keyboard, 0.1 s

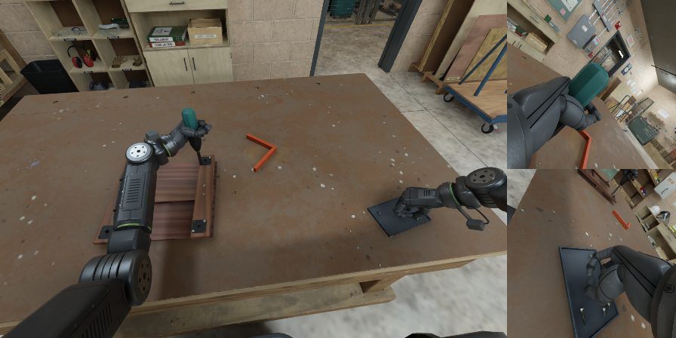R 425 582 329, 0 100 0, -90 0 44, 0, tips 15 34 90, 20 41 91, 5 36 56, -8 34 51, -17 33 46. L -124 414 524, 99 1 12, 12 8 -99, 0, tips 12 -37 97, 18 -22 94, 6 -33 64, -8 -32 64, -19 -31 62. Base. Camera 599, 0 75 66, 100 0 0

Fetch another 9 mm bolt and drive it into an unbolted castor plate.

R> a1 f4 e1 ring 0 0 -1 little 0 0 -1
